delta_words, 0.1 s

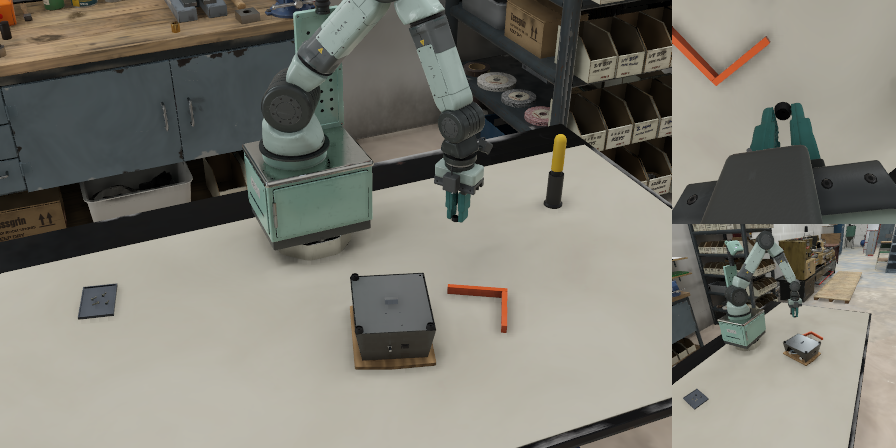R 233 1025 1623, 1 100 1, -83 0 56, 17. Camera 1198, -2 54 84, 100 3 0

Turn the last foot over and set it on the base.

R left 35 down 5 near 44 cw 2 close 5
